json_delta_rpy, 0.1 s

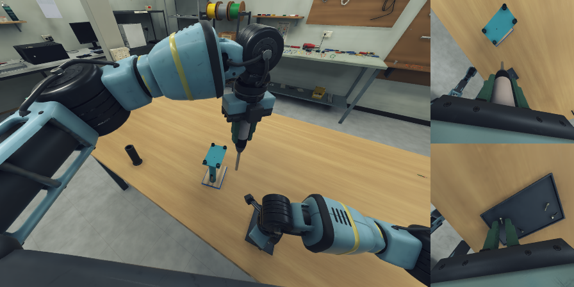R 331 -128 19, 0 0 -100, 78 -63 0, 14. L 484 -32 338, 0 0 -100, 38 -93 0, 32. Base. Camera 174 9 601, 72 8 -69, 11 -99 0

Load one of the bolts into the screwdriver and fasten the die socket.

{"right": {"position": {"x": 0.0, "y": 0.0, "z": -0.7}}, "left": {"grip": 0.20}}
